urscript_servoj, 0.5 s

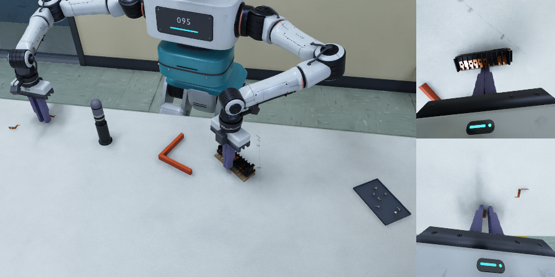R joints 64 76 -70 95 -96 85 -166, 425 -462 12, 0 0 -100, 7 -100 0, 14. L joints 98 55 -109 111 -90 77 -155, 428 254 28, 1 0 -100, 52 86 1, 0. Torso joints 269. Base. Camera 1229 467 961, -67 -24 -70, -33 94 0
servoj([1.1138, 1.3299, -1.2208, 1.6636, -1.6819, 1.4879, -2.8904]) # right
rq_move(227) # right
servoj([1.7112, 0.9564, -1.8966, 1.9379, -1.5778, 1.3429, -2.7105]) # left
rq_move(255) # left
set_torso([0.269])
set_base([0.000, 0.000, 0.0000])

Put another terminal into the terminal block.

rq_move(255) # right
servoj([1.7016, 0.9556, -1.9001, 1.9383, -1.5873, 1.3342, -2.7073]) # left
set_base([0.000, 0.000, 0.0003])
